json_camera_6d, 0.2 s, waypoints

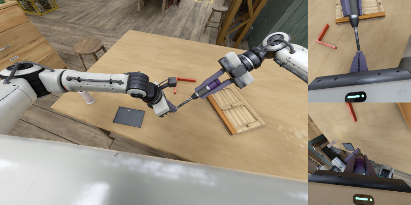R 198 -42 471, -71 54 46, 63 77 7, 29. L 92 31 526, 54 31 78, 29 80 -52, 2. Base. Camera 532, 0 -55 -84
{"right": {"position": [0.198, -0.042, 0.471], "rotation": [0.316, -0.336, 0.887, 0.631, 0.772, 0.068], "gripper": 0.029}, "left": {"position": [0.092, 0.031, 0.526], "rotation": [0.790, -0.510, -0.340, 0.291, 0.800, -0.524], "gripper": 0.002}, "base": [0.000, 0.000, 0.000]}

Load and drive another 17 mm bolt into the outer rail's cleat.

{"right": {"position": [0.197, -0.041, 0.472], "rotation": [0.291, -0.365, 0.884, 0.644, 0.759, 0.101], "gripper": 0.000}, "left": {"position": [0.094, 0.029, 0.523], "rotation": [0.789, -0.509, -0.343, 0.290, 0.801, -0.523], "gripper": 0.000}, "base": [0.000, 0.000, 0.000]}
